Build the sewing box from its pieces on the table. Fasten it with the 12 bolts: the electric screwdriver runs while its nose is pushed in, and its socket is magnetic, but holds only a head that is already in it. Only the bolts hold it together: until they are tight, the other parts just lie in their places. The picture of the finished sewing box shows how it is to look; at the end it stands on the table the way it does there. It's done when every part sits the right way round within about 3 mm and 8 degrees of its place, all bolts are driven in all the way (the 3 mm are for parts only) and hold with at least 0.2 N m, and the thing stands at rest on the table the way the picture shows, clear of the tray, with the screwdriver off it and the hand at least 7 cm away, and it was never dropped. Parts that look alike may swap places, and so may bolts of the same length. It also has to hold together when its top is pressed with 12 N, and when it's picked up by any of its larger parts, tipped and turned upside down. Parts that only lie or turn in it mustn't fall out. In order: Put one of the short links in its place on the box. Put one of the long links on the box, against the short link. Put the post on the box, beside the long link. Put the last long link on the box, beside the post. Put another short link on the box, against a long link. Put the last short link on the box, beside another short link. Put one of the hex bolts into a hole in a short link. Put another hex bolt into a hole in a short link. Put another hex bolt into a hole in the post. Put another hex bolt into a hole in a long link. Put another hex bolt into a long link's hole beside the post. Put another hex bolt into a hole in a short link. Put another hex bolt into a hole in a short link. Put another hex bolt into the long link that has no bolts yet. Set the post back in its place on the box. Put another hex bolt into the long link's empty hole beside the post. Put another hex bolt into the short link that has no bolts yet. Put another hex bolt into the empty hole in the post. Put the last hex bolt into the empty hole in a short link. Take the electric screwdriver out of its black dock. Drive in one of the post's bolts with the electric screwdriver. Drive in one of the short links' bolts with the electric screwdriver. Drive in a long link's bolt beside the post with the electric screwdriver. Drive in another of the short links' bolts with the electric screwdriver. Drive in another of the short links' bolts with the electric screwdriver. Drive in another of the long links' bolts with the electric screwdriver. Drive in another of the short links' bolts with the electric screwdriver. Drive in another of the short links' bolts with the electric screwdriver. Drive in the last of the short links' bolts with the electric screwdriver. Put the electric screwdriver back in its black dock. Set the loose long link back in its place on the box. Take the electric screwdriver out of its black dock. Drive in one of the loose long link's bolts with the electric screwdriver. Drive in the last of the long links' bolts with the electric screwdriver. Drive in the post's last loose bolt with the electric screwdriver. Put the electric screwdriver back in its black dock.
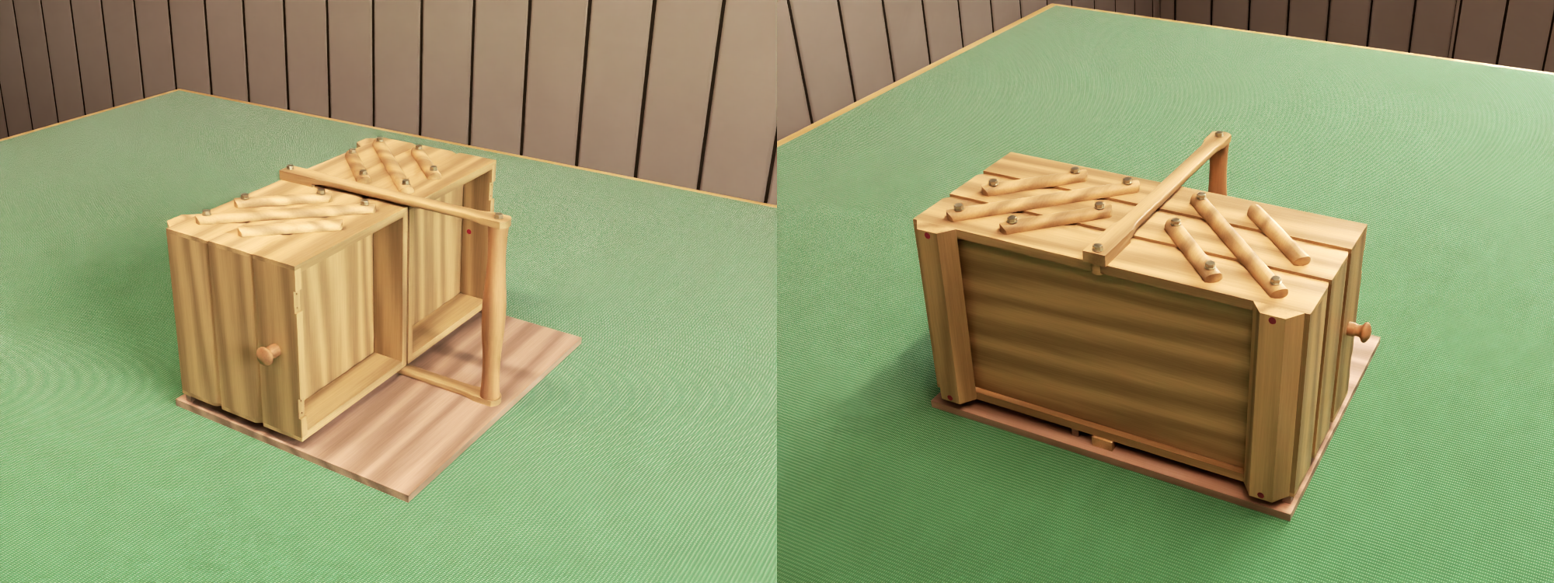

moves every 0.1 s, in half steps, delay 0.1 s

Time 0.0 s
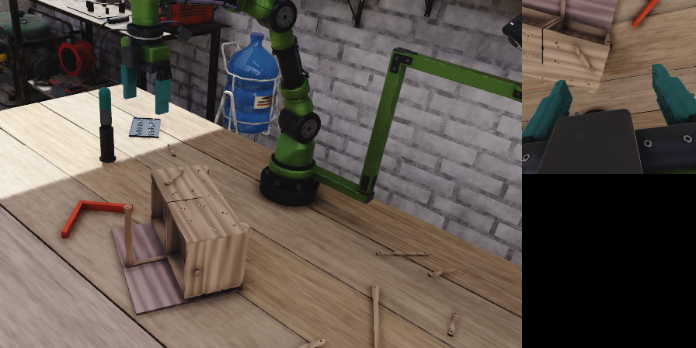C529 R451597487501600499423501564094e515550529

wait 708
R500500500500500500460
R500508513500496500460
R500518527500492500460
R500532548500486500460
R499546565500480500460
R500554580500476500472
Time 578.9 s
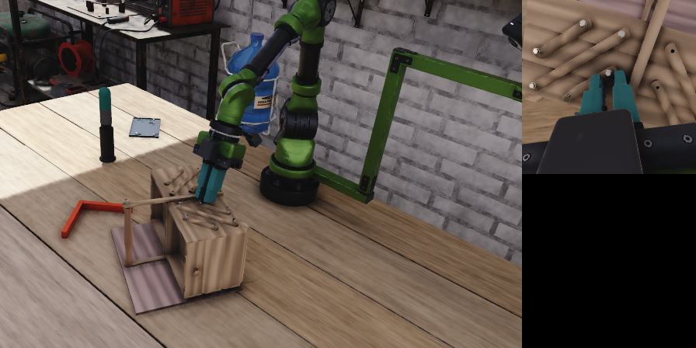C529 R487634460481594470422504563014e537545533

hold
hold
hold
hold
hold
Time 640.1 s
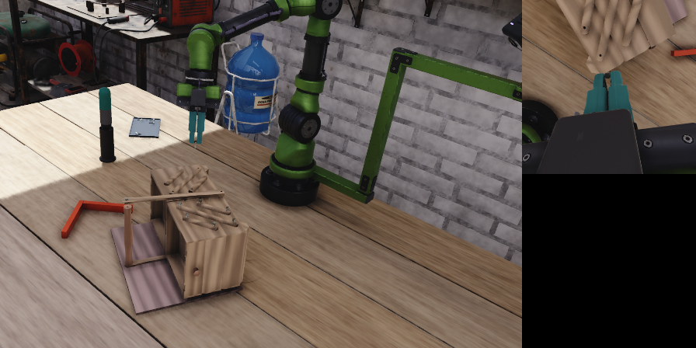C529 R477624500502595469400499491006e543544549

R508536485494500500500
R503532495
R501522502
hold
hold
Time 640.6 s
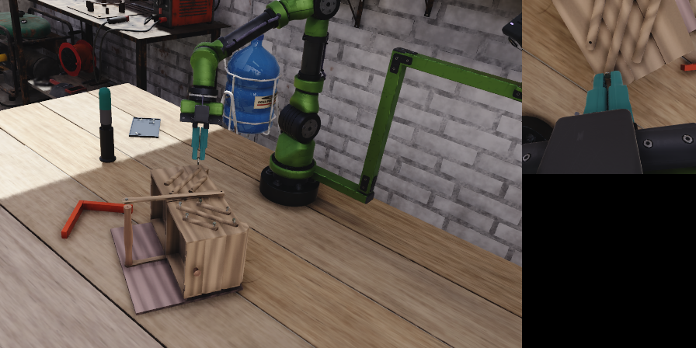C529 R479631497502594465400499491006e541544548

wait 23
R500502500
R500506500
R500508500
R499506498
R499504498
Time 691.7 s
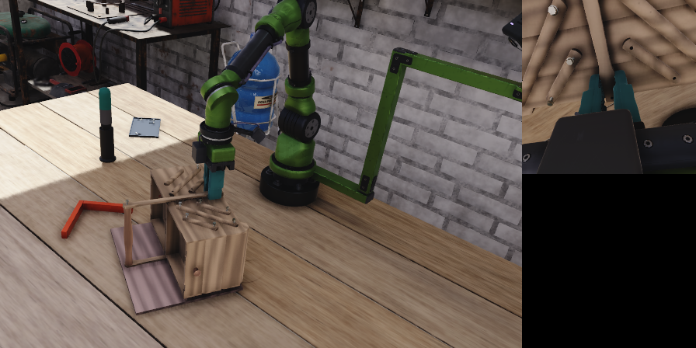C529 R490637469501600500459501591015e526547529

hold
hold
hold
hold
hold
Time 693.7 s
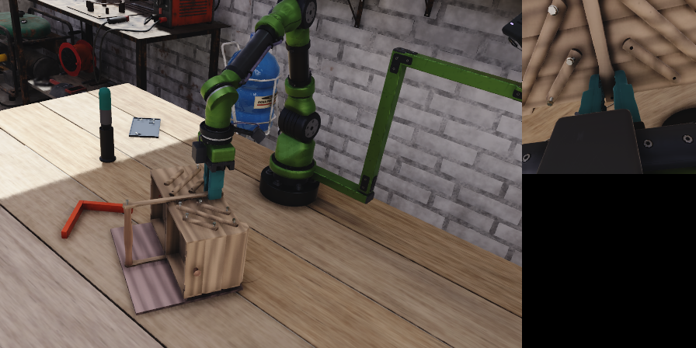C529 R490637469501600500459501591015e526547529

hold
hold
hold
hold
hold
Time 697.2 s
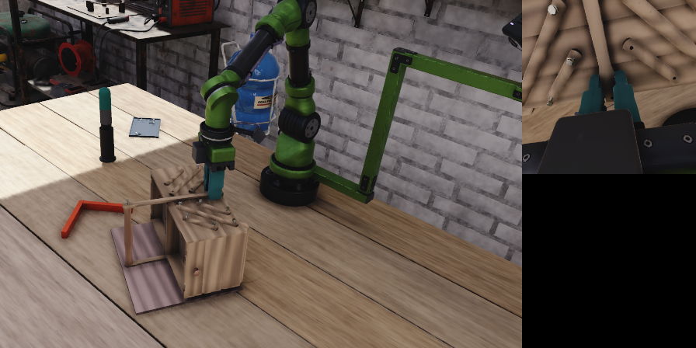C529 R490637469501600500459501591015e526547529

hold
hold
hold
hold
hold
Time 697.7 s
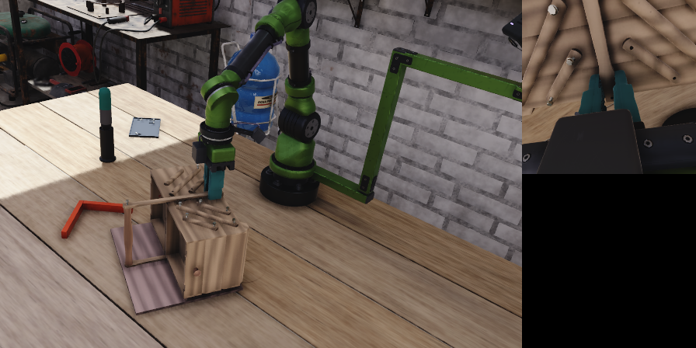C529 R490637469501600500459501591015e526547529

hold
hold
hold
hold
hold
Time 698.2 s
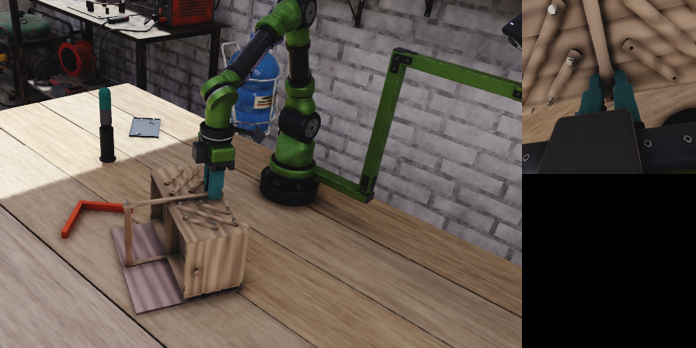C529 R490637469501600500459501591015e526547529

hold
hold
hold
hold
R500500500500498500514
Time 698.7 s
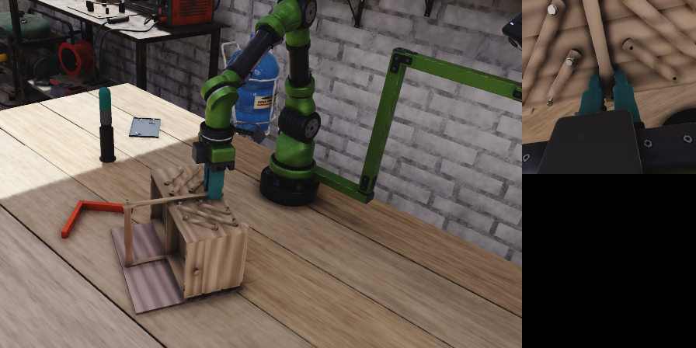C529 R490637469501600500459501591015e526547529

R500500500500498500510
hold
hold
hold
hold
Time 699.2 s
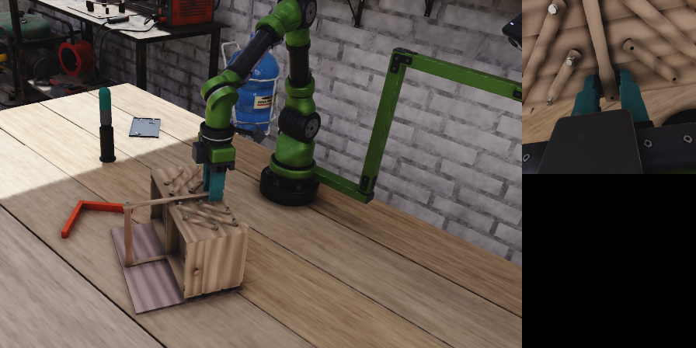C529 R490637469501600500458501591026e526547529

hold
hold
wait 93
R501492502
R501476502500502500500
R492462509500508500504
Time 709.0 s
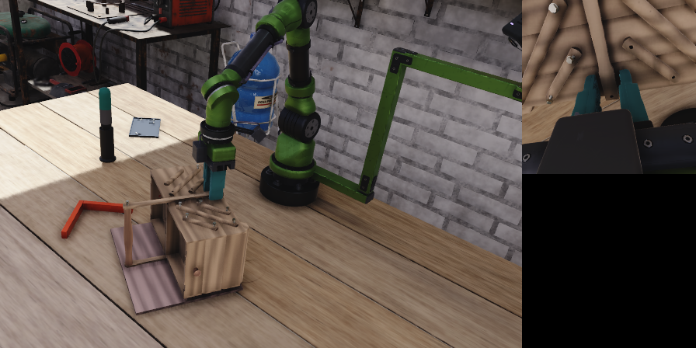C529 R490636469501600500458501591025e526547529

R479460519499520496500
R469464528498530494500
R465472536500534492500
R462478541500536492500
R464480545500538494500
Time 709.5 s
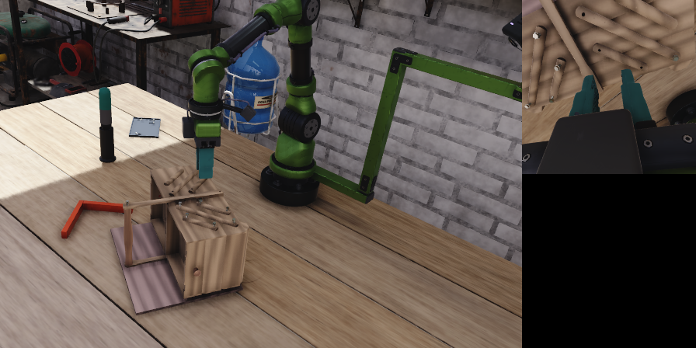C529 R483627476505600498480503598029e528546533

R466480544498538494500
R463478543498536494500
R464478545500536494500
R466480546503536495500
R467484548501538496500
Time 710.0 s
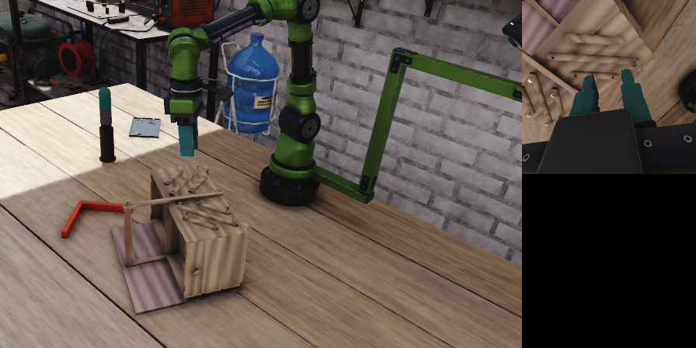C529 R474621488510599495514504599029e528546536

R467486550501538496500
R469490549501538496500
R471494549501536496500
R472498551501536496500
R471502549501538496500
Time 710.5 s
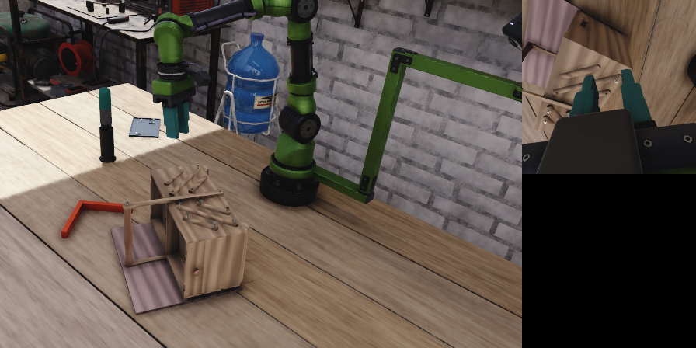C529 R466618501512599492547502588029e527545539

R473504546501538496500
R473506548501536497500
R474510550501536497500
R474514552501538496500
R474516552501538496500
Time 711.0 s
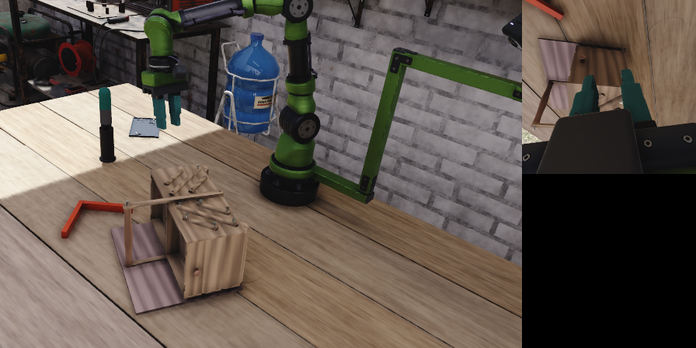C529 R458620514512599488575499566029e525546540

R474520552501538497500
R477522553501538497500
R477524553499538498500
R477524555501536497500
R478526557501536497500
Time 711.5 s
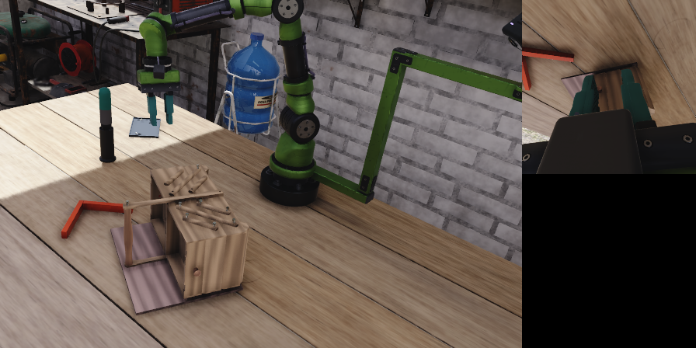C529 R452626528510598484593497536029e521547541

R477526560501538497500
R477526560501538497500
R477526562504536499500
R477526562504536499500
R478524563502538499500
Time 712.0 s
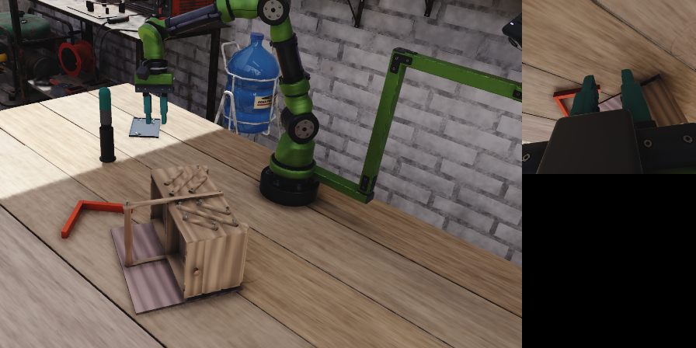C529 R445633544507598484600494503029e514549542

R477524566504538499500
R477526566504538499500e469512516
R477528568504538499500
R477528568504538501500
R477530568504536501500
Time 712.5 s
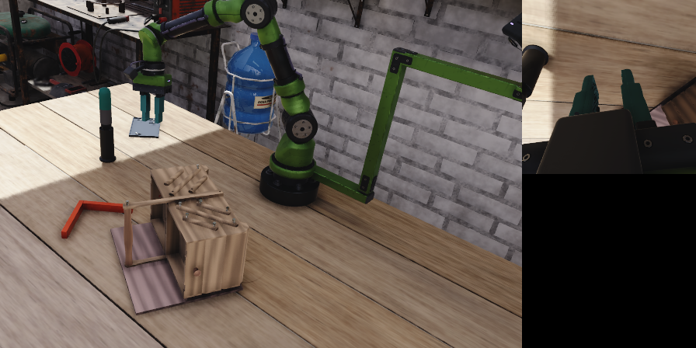C529 R439640562502599484594493468029e506552545

R478530570504536501500
R477530574504538501500
R478532576504538501500
R478534578506536500500
R478534578506536500500
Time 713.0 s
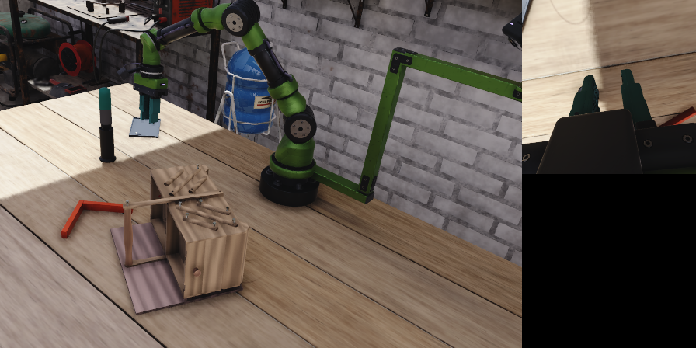C529 R433648581498599488577494437029e495559549

R479532580506538500500
R478532584506538500500e451548517
R479532586506536500500e447556512
R479534586506536500500e448564514
R479536588507538502500e449572518
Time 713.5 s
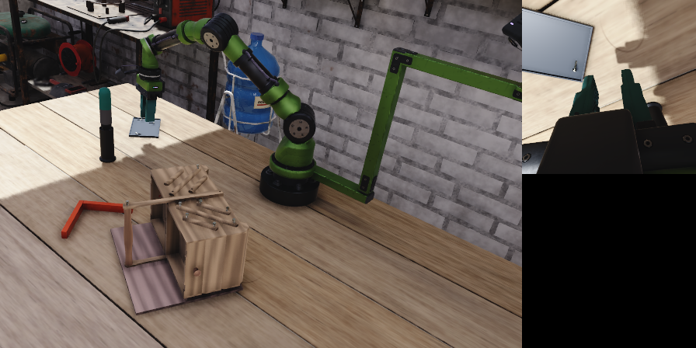C529 R427657604496600495552498414029e483571555

R482536589507536502500e450580522
R484532589508534500500e456586526
R486528584508532500500e466586532
R489524573506528500500e478574536
R491520557504522501500
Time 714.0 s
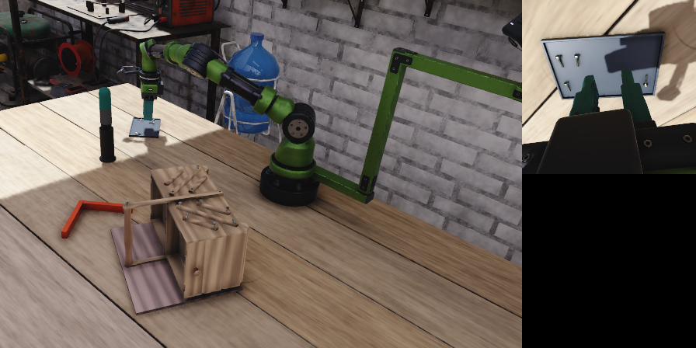C529 R423666627496600502522503402029e470592562

R494514540503514501500e496538528
R495510525503508501500
hold
hold
hold
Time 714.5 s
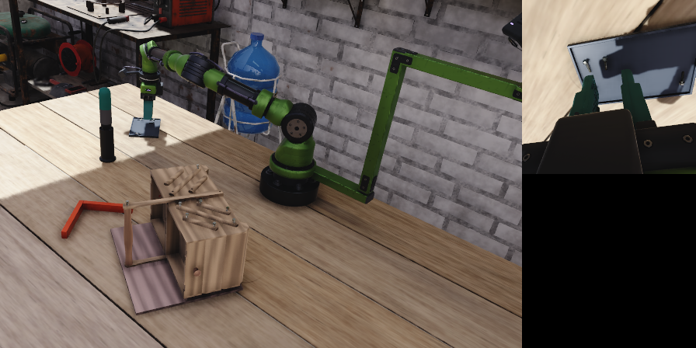C529 R421668634496600505512505401029e469602569

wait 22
R501500502500502500482
R505506503499506503500
R509512503497510503500e496508493
R509514503497512505500
R509514503499512504500
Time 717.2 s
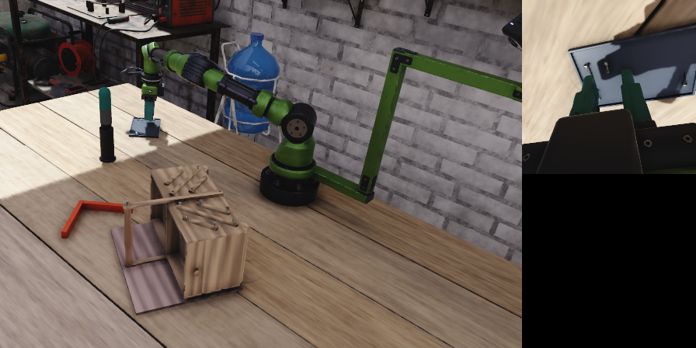C529 R422670635494600504508505400029e469602568

R508512504499510503500e496510495
R505512503
R502514499
R500512500
R498512501
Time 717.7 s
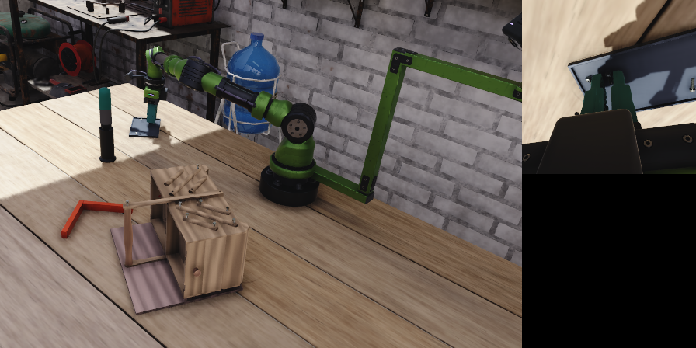C529 R424673636493600503502504400011e468605567

R500510500
R500506500
hold
R500504500500500500489
hold
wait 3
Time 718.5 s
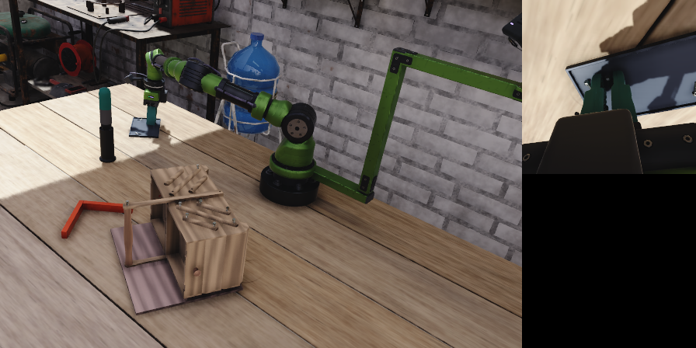C529 R424675636493600503502504400011e468606568

hold
hold
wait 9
R502494499
R501484497
R500482479499496496500
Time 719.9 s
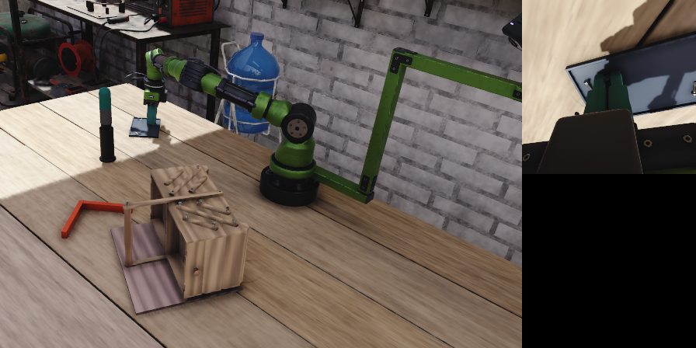C529 R424674635493600503502504400006e468605567

R501490456496490493500
R501498443495486491500
R502502447497488490500
R501506462498492494500
R500512479499494496500
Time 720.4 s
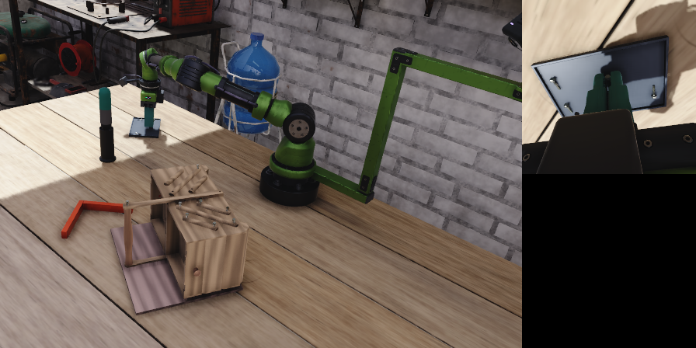C529 R424672624499600501511501401006e467602560

R500514494
R501514497
R502510499
hold
hold
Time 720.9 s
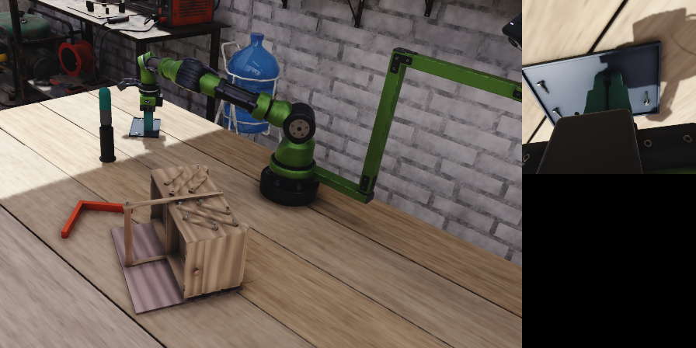C529 R424675622499600501513501401006e466602558

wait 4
R500506500500500500515
R502504499500500500506
R501502497
hold
hold
R500500500
hold
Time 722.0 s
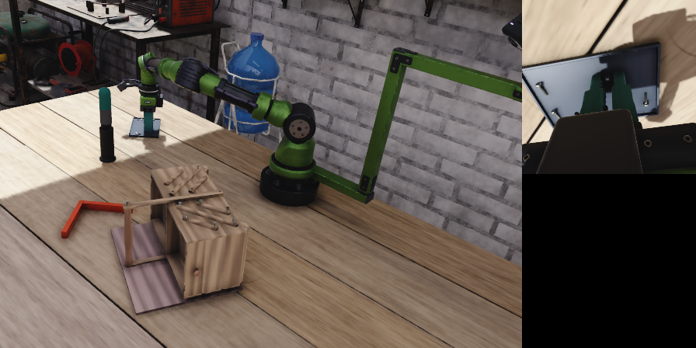C529 R424675622499600501513501401012e466602558

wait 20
R500494500498500501500
R498482501499500503500
R497474499499500509517
R497480499498500520500
R497488499497500530500
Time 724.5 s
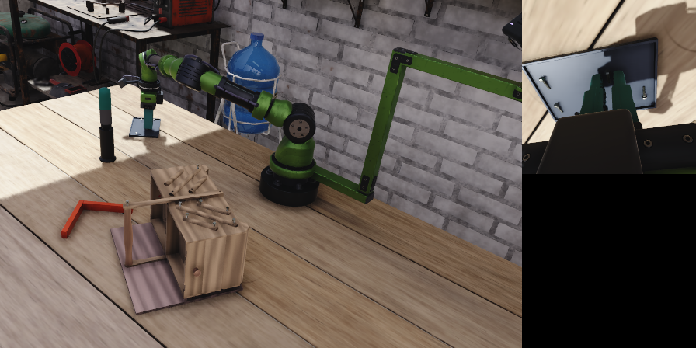C529 R424672622497600500513500401012e467600557

R498494501494500535500
R501494502494500535500e512468498
R501496502494500535500
R502496499497500537500
R503496501495500537500
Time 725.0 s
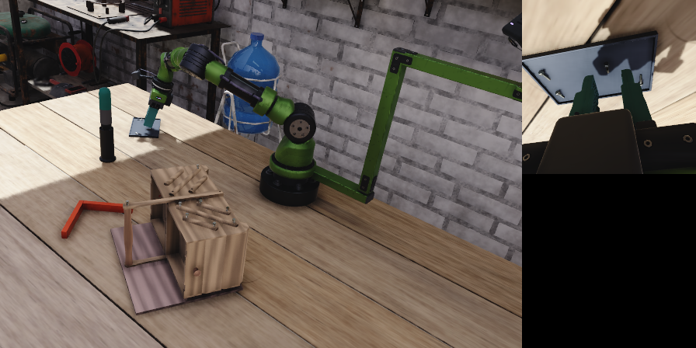C529 R424669622466594495513499401029e470591556

R503496501494500535500
R504496501494500535500e509490516
R504494499494500535500e501502510
R504494501495500537500e498510513
R504494501495500537500e497514518
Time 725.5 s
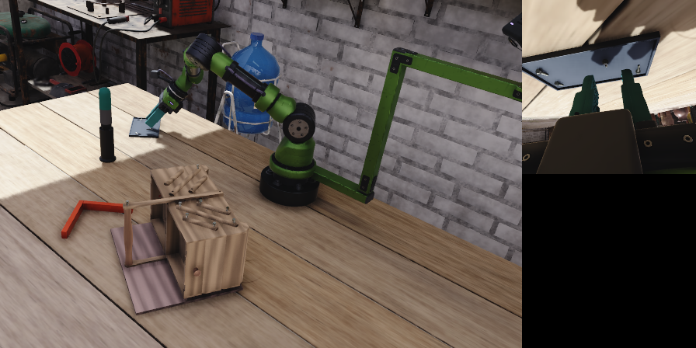C529 R425668622437577491513499401029e473586560

R506494500496500535500e495518518
R507492502497500530500e495522516
R505494503496500526500e492526513
R503496503496500522500e491526511
R503496501498500515500e493520504
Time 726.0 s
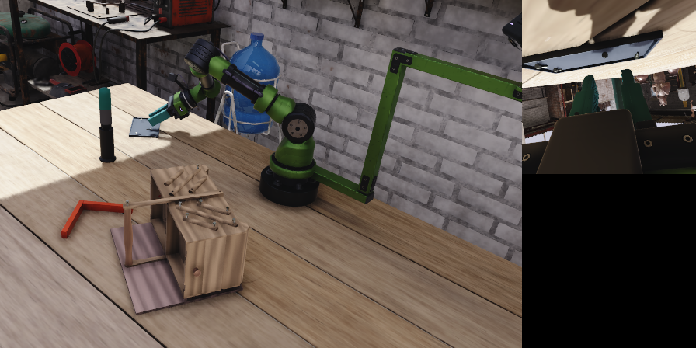C529 R426666623417555489512499401029e472591565

R502498499499500509500
hold
hold
hold
hold
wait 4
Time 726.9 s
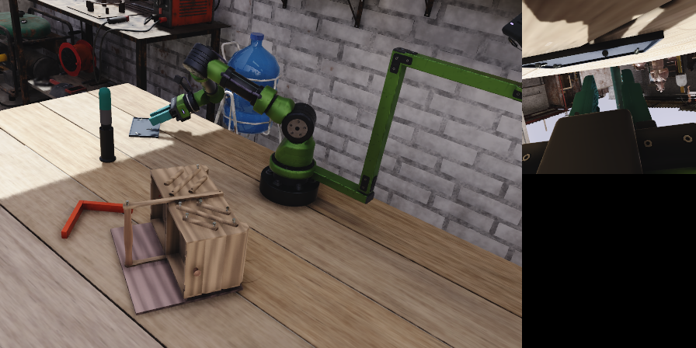C529 R426666623413548489512499401029e471594566

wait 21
R500500500500500500483
R497508499500504500500e493514490
R497520497500506500500e486526481
R497524497500506500500e484530482
R496520499500506500500e487528485
R496514499e490526488
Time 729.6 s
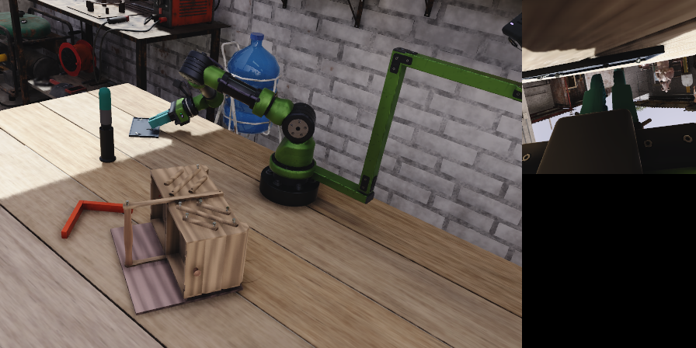C529 R426669622413548492508499400012e469598563

R496510501e491524490
R494510500
R493508498e493522492
R496506499
hold
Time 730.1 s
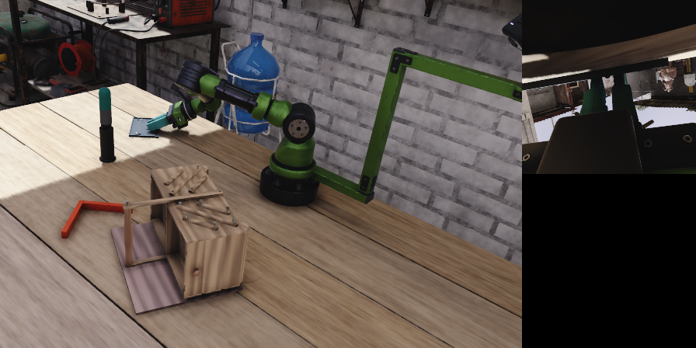C529 R424672622412548493508499400012e466604560

hold
R502504499500500500488
hold
R502504499499500498500
hold
hold
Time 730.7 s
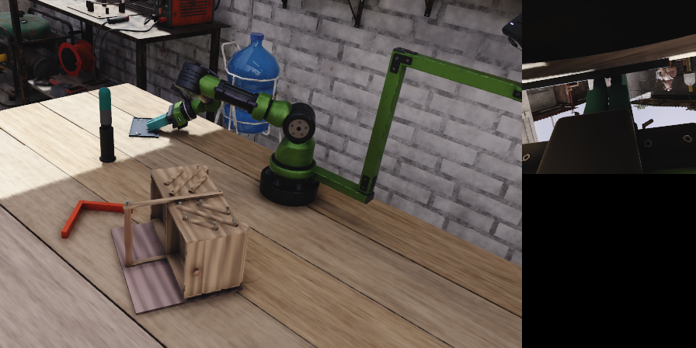C529 R424672622412547493507499400006e466605560

hold
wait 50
R501494497
R501476497
R502458480499492496500
R507452454498480492500e507458477
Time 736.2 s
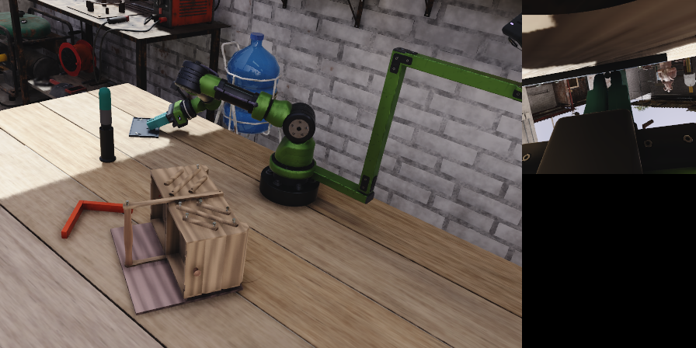C529 R424670622413548493507499400006e466603559

R512452431496470489500
R516458424496466489500
R517462421497464490500
R517464421499462490500
R519466425500460492500
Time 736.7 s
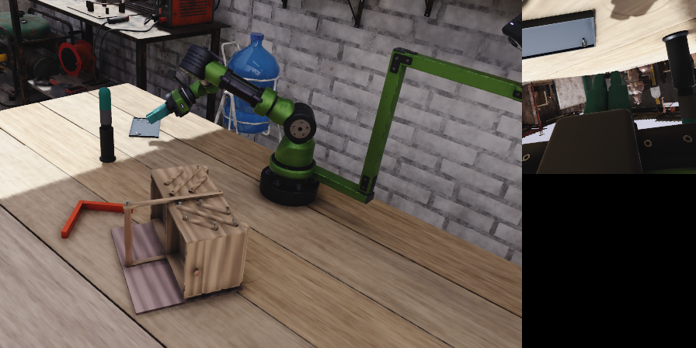C529 R428658605421555471531496405006e470590553

R521468426500460494500
R520468429503462495500
R518468431503462495500e525462480
R519470433503460497500
R519470433504460499500
